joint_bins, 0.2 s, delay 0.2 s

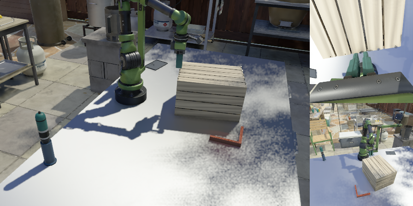R joints 36 -19 34 126 -12 84 137, 244 31 222, 0 1 -100, 19 -98 -1, 13. Camera 542 -1176 745, -28 81 -51, 94 34 3

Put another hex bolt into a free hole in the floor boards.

121 130 127 123 125 133 110 36
